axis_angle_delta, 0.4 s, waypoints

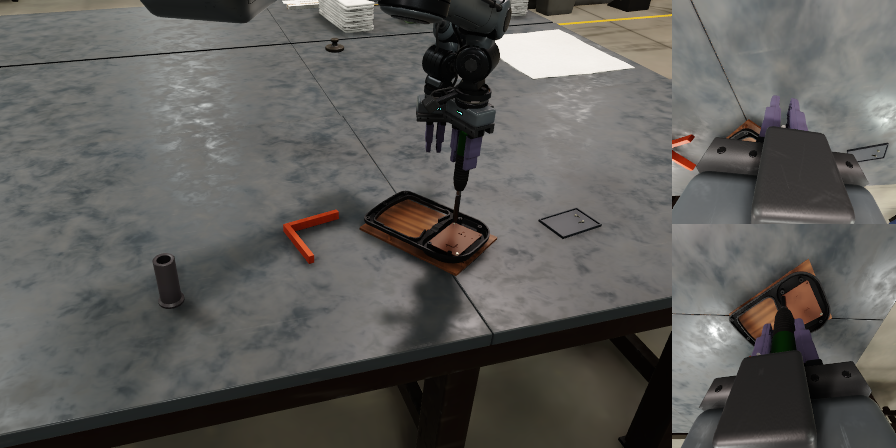R 460 67 180, 0 0 -100, 67 -74 0, 31. L 382 290 92, 0 0 -100, 98 18 0, 14. Base. Camera 471 -1055 758, -20 80 -56, 97 24 0

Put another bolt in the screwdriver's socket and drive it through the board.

right position: 0.0 -0.1 -0.5; rotation: -0.08 -1.00 -0.06 0.1; gripper: 0.0
left position: 0.0 0.0 0.0
